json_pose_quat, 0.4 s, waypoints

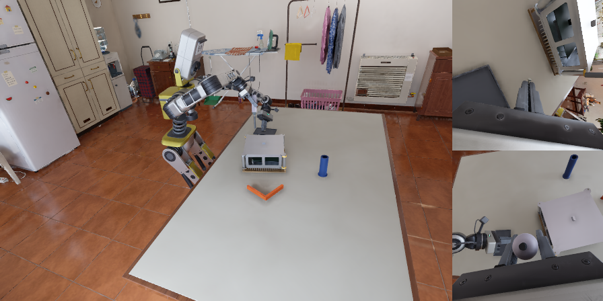R 457 40 289, 58 5 -81, 9 -100 0, 35. L 480 147 59, 0 -70 -71, -58 -58 57, 2. Base. Camera 768 -1410 873, -29 80 -52, 95 29 -9
{"right": {"position": [0.457, 0.040, 0.289], "rotation": [0.012, -0.951, -0.043, -0.306], "gripper": 0.035}, "left": {"position": [0.480, 0.147, 0.059], "rotation": [0.362, 0.881, -0.281, 0.114], "gripper": 0.002}, "base": [0.000, 0.000, 0.000]}

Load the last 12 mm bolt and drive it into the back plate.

{"right": {"position": [0.457, 0.040, 0.278], "rotation": [0.013, -0.951, -0.043, -0.305], "gripper": 0.015}, "left": {"position": [0.463, 0.125, 0.072], "rotation": [0.462, 0.706, -0.449, 0.295], "gripper": 0.004}, "base": [0.000, 0.000, 0.001]}
